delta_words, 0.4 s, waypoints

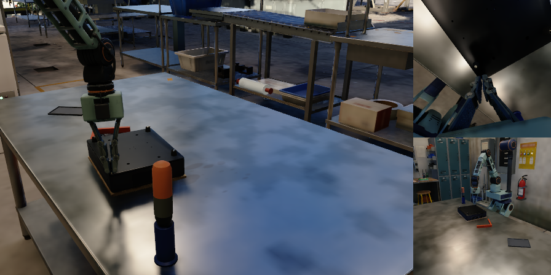R -248 445 899, 5 99 -13, 98 -2 20, 4. Base. Camera 532, 0 38 92, 100 1 0

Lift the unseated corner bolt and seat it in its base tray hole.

R right 2 down 1 away 1 cw 17 close 4 B500500500
